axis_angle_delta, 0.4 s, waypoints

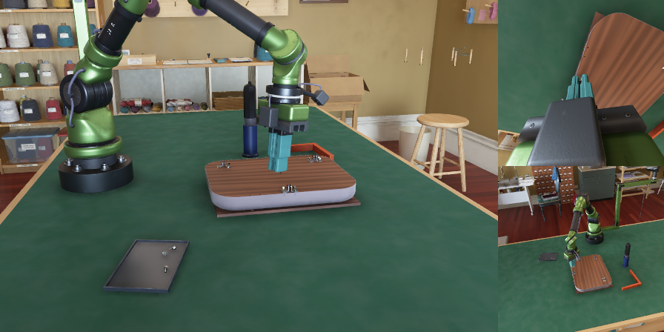R 389 -255 98, -9 -5 -99, -50 86 0, 5. Camera 200 -1078 375, 15 94 -32, 99 -16 -1

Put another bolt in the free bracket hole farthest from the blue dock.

position: 0.7 -1.2 -1.3; rotation: 0.29 -0.38 0.88 20.2; gripper: 0.5
